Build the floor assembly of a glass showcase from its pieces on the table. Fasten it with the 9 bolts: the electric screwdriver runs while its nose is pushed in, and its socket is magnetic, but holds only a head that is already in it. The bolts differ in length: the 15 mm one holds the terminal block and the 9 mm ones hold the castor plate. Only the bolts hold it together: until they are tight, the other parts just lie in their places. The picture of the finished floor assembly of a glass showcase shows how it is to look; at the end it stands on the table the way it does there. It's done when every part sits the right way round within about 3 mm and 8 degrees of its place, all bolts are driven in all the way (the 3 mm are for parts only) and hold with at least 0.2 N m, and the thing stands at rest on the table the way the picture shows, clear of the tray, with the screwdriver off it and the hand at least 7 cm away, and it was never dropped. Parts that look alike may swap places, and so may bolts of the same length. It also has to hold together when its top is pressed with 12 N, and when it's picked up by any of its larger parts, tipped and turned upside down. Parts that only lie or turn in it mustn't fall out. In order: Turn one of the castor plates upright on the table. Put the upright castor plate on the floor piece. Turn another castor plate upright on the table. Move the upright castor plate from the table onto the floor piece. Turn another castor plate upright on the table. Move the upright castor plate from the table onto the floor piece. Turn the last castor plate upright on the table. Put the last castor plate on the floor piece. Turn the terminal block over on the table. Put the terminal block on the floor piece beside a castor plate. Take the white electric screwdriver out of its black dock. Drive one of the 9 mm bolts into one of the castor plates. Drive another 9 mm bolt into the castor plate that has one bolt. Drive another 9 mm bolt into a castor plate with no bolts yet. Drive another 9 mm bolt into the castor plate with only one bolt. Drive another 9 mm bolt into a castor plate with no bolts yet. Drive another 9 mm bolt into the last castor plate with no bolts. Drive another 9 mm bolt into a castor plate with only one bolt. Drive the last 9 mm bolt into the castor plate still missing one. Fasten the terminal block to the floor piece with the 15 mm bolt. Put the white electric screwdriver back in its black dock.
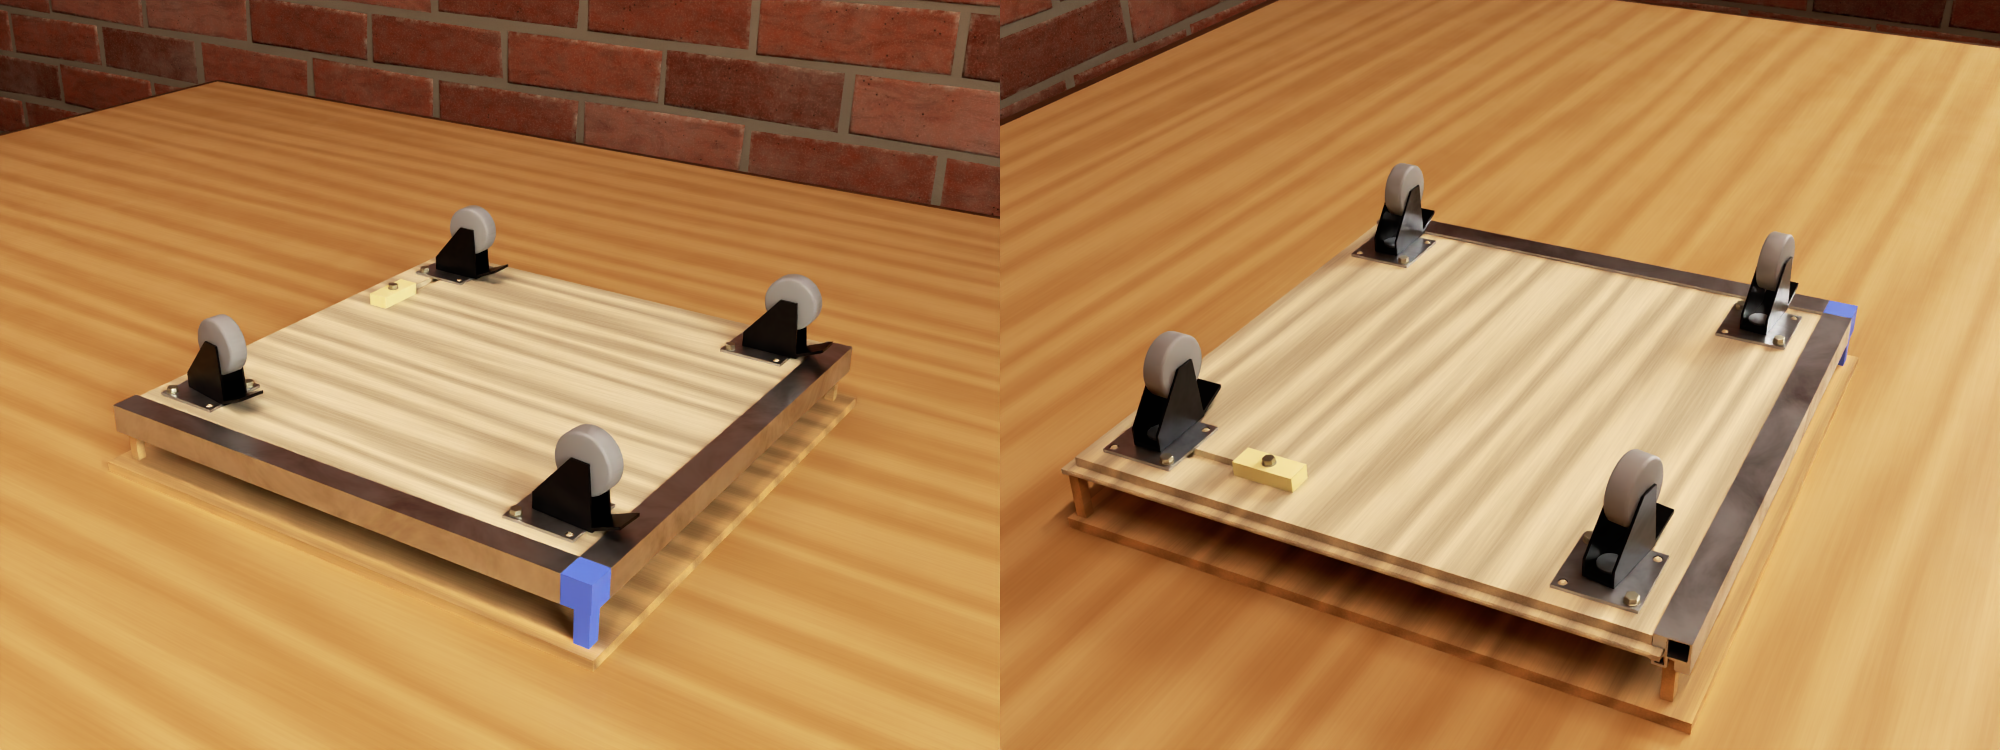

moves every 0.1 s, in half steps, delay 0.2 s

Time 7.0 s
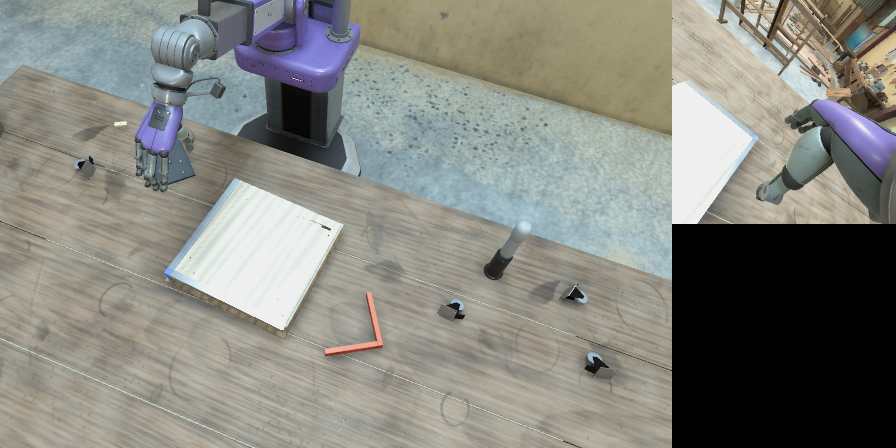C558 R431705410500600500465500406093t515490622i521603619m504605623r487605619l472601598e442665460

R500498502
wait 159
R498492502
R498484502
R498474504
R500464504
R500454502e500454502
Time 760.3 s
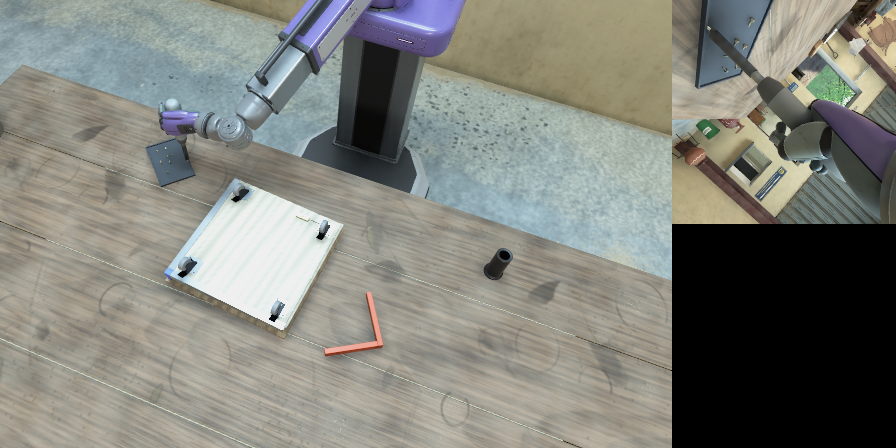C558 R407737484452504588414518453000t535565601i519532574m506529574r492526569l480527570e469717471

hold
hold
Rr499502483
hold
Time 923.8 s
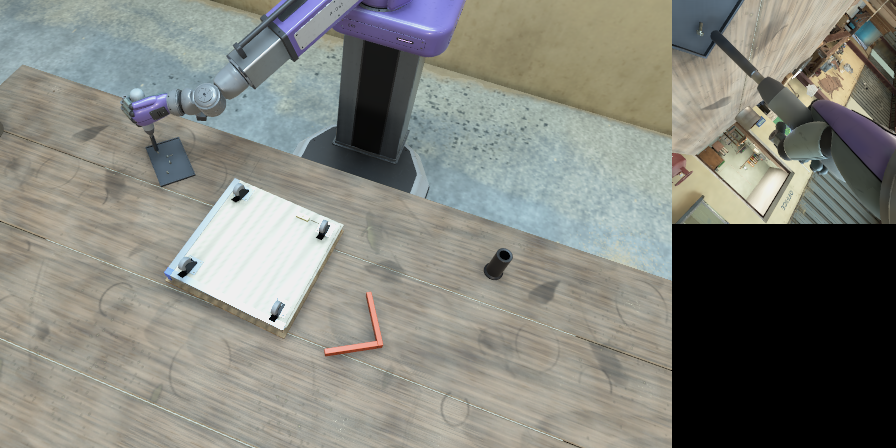C558 R381735485419504559443519420000t536565602i519532574m506529574r491526568l480527570e455715492

R493510511
R498508506
R500506504
R500504504
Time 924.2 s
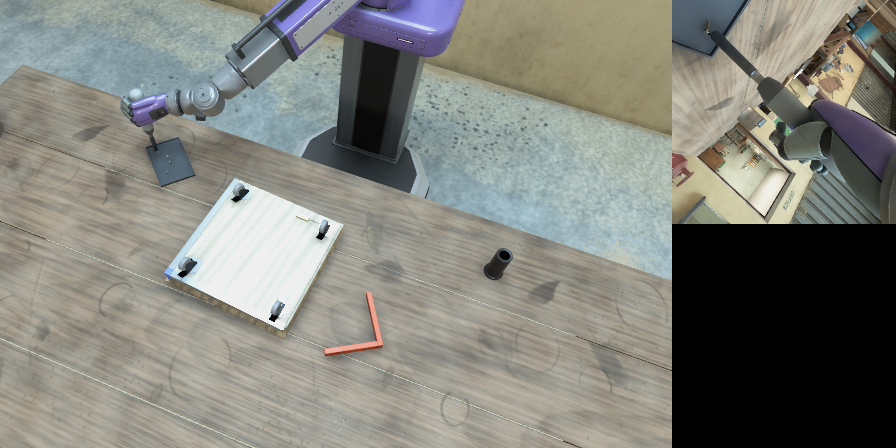C558 R379738487419505559443519420000t536565602i519532574m506529574r491526568l480527570e454717493

R500504502
R502504502l503500480
R504500494498504500500r500503484
R509498483498508500500
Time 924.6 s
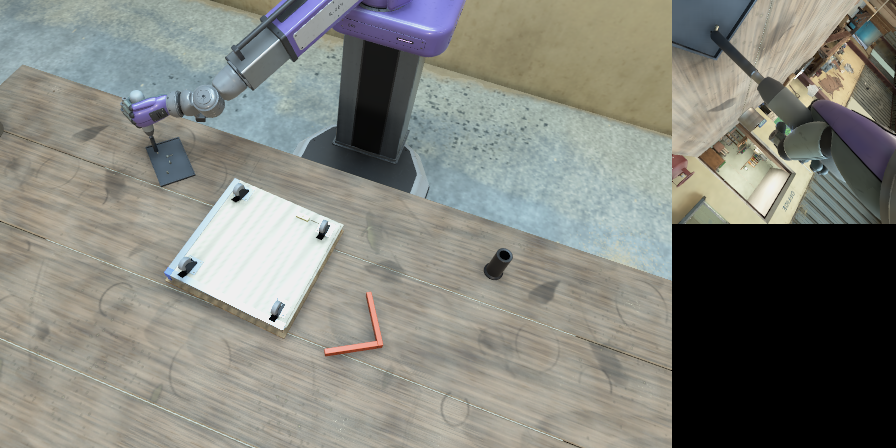C558 R379739487419505559443519420000t536565602i519532574m506529574r491526568l480527570e453718494

R512498475500510500500
R514500475500510500500
R512500477500510500500
R512502475500510500500
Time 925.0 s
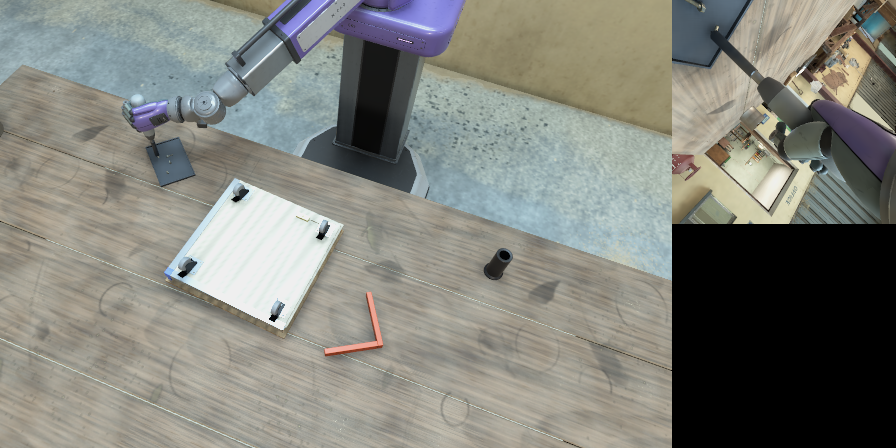C558 R382739483423505564438519424000t536565602i519532574m506529574r492526569l480527570e454718487

R514502475500510500500
R516500475500510500500
R514500475500512500500
R514502475500512500500
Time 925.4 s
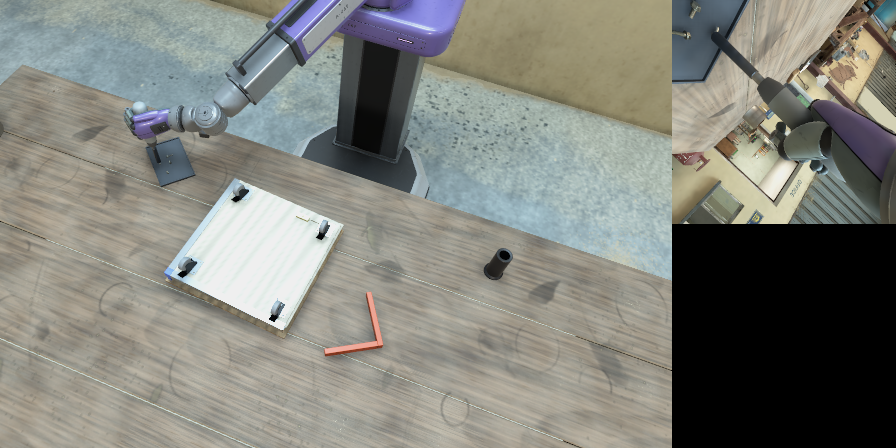C558 R385739478428505569433519429000t536565602i519532574m506529574r492526569l480527570e456718479

R514502473500512500500
R514500475500510500500l502499480
R514498475500510500500
R516498477500512500500
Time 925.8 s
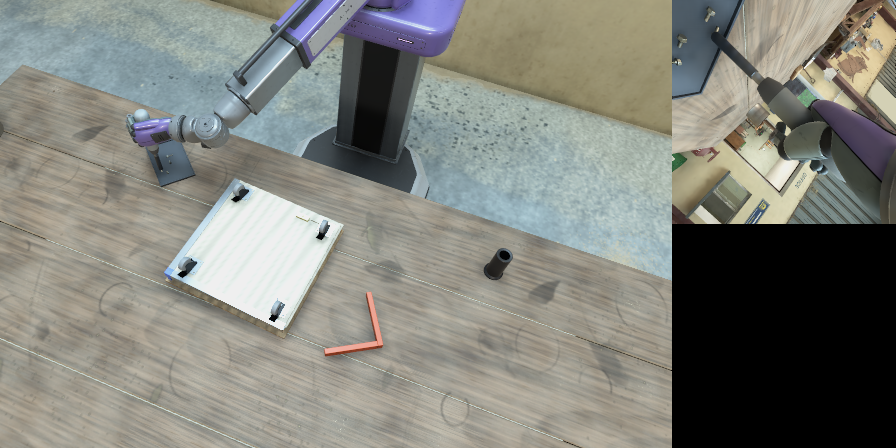C558 R388739473434506575427519434000t536565602i519532574m506529574r492526569l480527570e457718470

R516500473500512500500
R516500473500510502500
R512500481
R507500489500502500500l503500480
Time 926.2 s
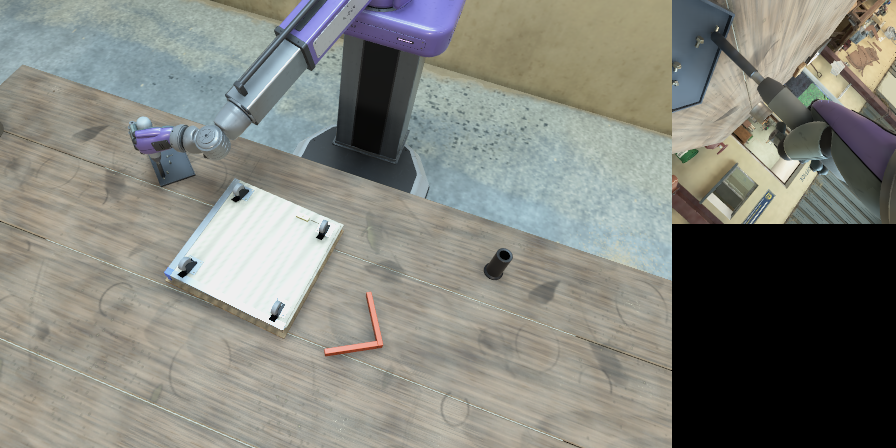C558 R391739467440505580422519440000t536565602i519532574m506529574r492526569l480527570e458719462

R502498496
hold
hold
R502498500
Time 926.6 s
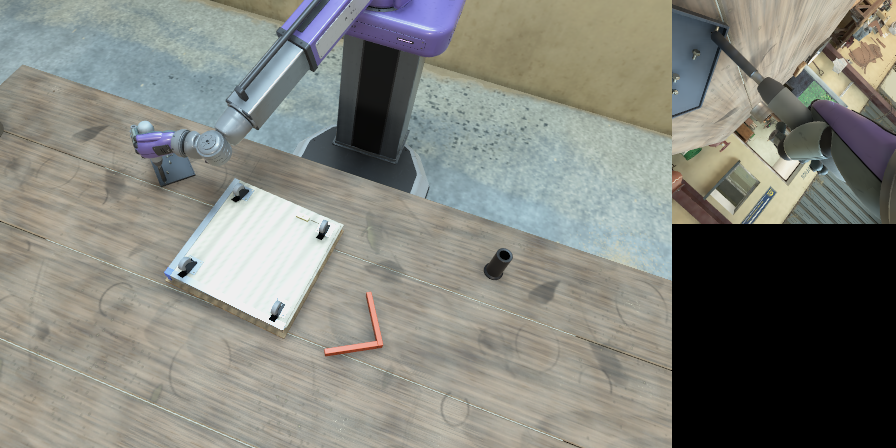C558 R392739466441505580422519441000t536565602i519532574m506529574r492526569l480527570e458718460

R502496500
R500496500
R498492502t498502499
R498486502
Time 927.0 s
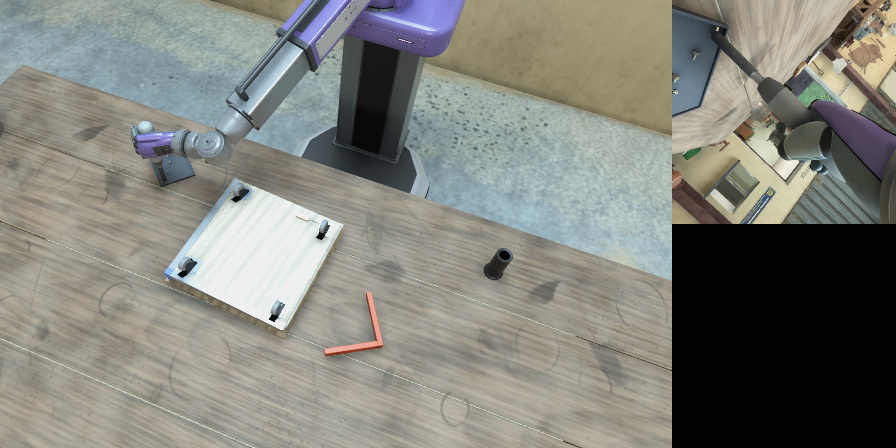C558 R392739465441505580422519441000t536565602i519532574m506529574r492526569l480527570e458718460

R499486508498506500500
R501488514498512500500
R501496516500516500500
R501502514500516500500
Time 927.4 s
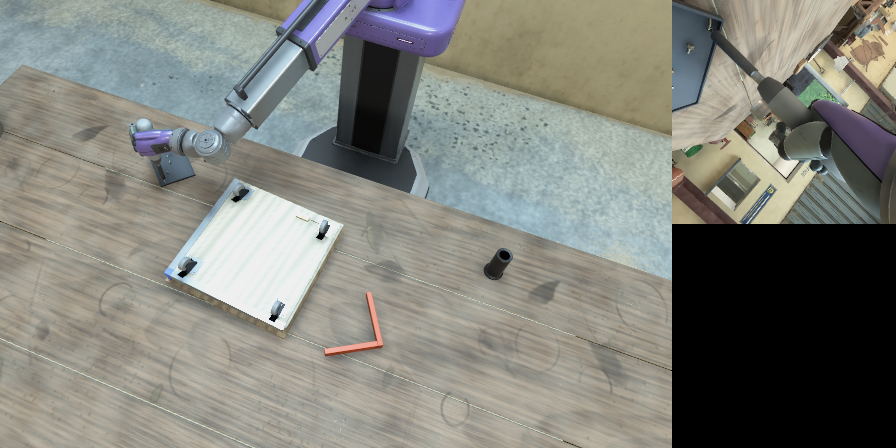C558 R392737467444505583419519444000t535565602i519532574m506529574r492526568l480527570e457717459

R501504510498512500500
hold
hold
hold
